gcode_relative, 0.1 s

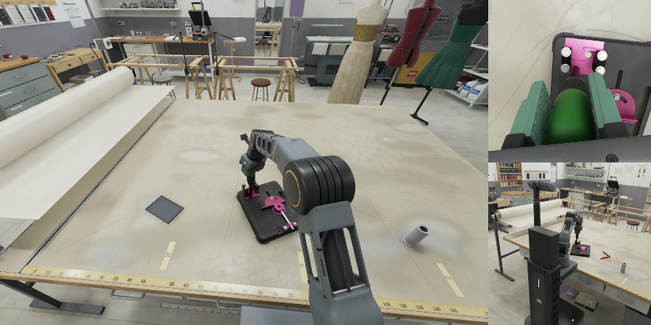R 627 207 958, 24 23 -94, 69 -73 0, 36. Base. Camera 24 174 1502, 76 7 -64, 9 -100 0

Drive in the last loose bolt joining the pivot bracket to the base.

G91 G1 X0.0 Y0.0 Z0.0 A0.0 B0.0 C0.0 S27.4
